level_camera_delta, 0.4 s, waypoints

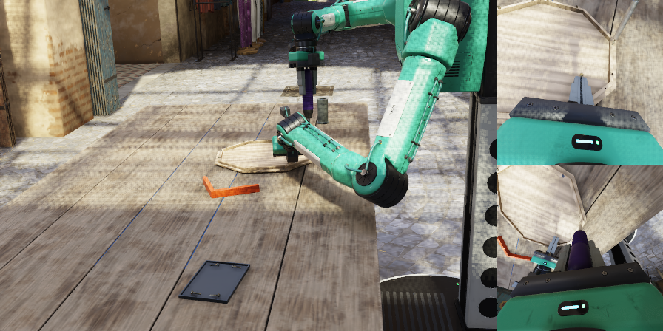R 166 395 1953, -1 98 -20, 81 12 57, 33. L 100 570 1806, 0 64 77, 100 0 -1, 2. Base. Camera 589, -2 31 95, 100 5 0

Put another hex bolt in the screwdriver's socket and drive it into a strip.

R500498485509500500490 L500500499500500500498 B500500500
